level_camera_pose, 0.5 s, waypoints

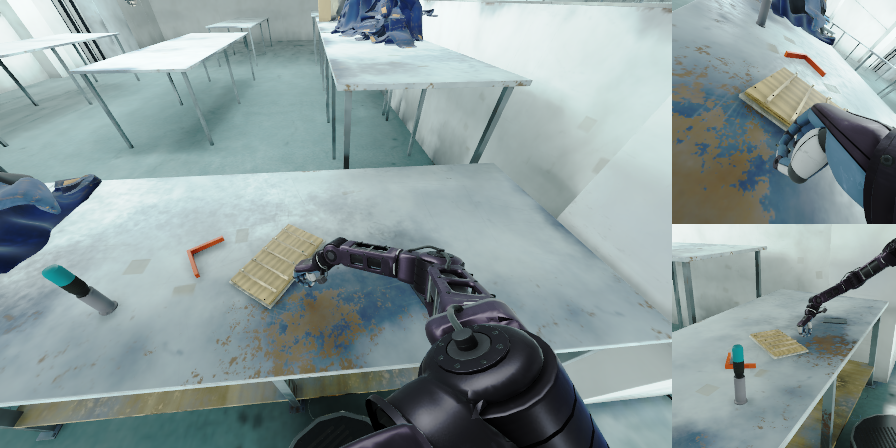R -105 665 393, -9 97 -20, -91 0 42, 0, tips 14 33 90, 16 44 92, 5 37 58, -9 35 51, -18 33 47. Base. Head -34 44. Camera 693, 0 70 71, 100 0 0
R474666348491597480409500542000t500500500i500500500m500500500r500500500l500500500 B500500500 E500500

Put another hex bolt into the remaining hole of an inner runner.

R474657348491597479409500542001t500501499i500499500m500500501r500500501l500500501
